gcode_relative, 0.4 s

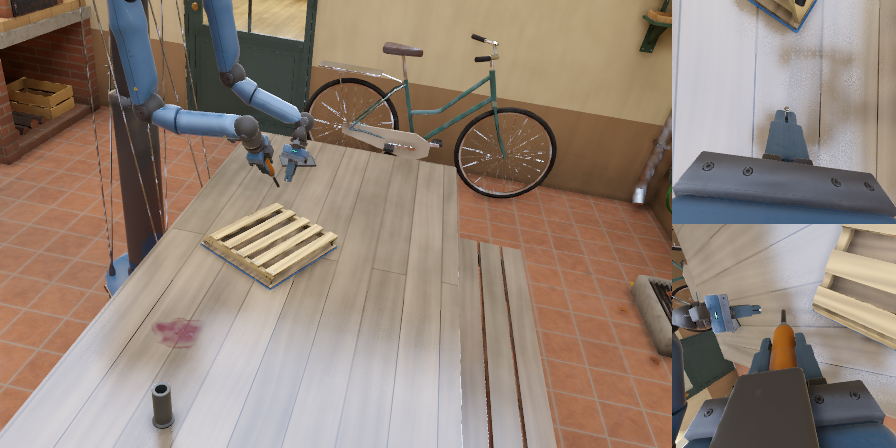R 447 -8 204, 2 59 -81, 21 -79 -57, 30. L 428 198 60, 1 -47 -88, -99 -12 5, 2. Base. Camera 1273 -1474 1065, -30 79 -54, 90 42 12

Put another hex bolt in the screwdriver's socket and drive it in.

T1 G91 G1 X-10.9 Y25.1 Z-5.2 A3.2 B4.2 C-3.4 S0.8
T2 G91 G1 X8.2 Y-34.0 Z6.1 A-4.7 B-3.4 C-5.8 S0.2
